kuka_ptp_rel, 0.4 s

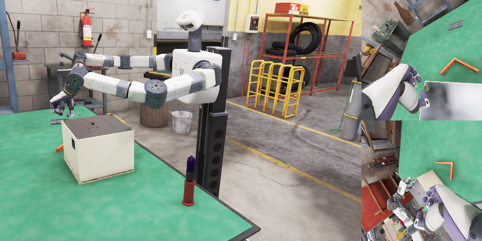R joints 80 51 -73 74 145 -64 83, 633 -162 377, -11 97 24, 40 26 -88, 13, tips 17 27 106, 17 67 108, 6 44 74, -10 40 66, -21 39 60. L joints 79 17 -63 51 79 -66 -21, 738 84 219, 0 1 -100, -66 75 0, 14, tips 18 -27 106, 17 -67 108, 6 -44 74, -10 -40 66, -21 -39 59. Torso joints 674. Base. Camera 836 1414 655, -43 -84 -32, -90 44 5

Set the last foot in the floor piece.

R: PTP_REL {A1 -1.27, A2 0.82, A3 0.86, A4 -0.01, A5 -0.22, A6 0.22, A7 -3.33}
R: GRIP(13.9)
L: PTP_REL {A1 0.71, A2 0.10, A3 0.18, A4 0.43, A5 0.03, A6 -0.82, A7 0.53}
L: GRIP(13.5)
